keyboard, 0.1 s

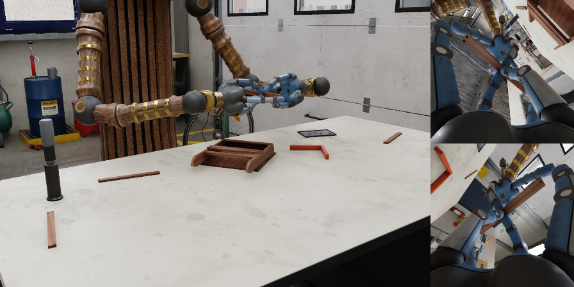R 161 274 1671, 84 0 55, 1 -100 0, 0, tips 0 -9 178, 126 0 171, 0 10 178, -127 0 172. L 191 274 1693, -83 0 -55, 0 100 0, 0, tips 0 9 178, 128 0 171, 0 -9 179, -133 0 168. Base. Camera 1266, 0 27 96, 100 2 0

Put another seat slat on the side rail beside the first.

L> z5 thumb 0 2 0 index 2 0 -2 middle 0 -2 1 ring -8 0 -7
